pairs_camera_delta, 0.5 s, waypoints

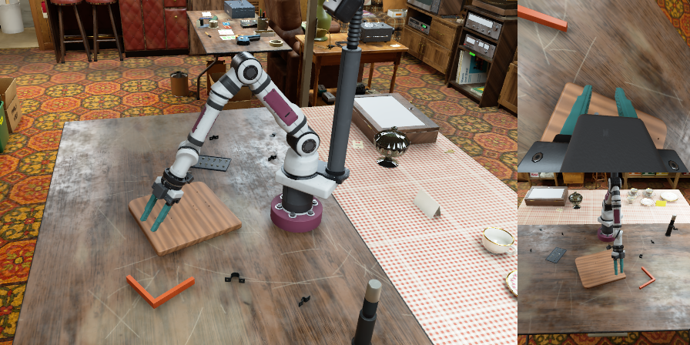R -318 145 1352, -51 81 29, -72 -59 38, 37. Camera 932, 3 -85 -52

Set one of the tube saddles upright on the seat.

position x=+154 y=+66 z=-80 rotation rx=-6.0 ry=-20.5 rz=-17.2
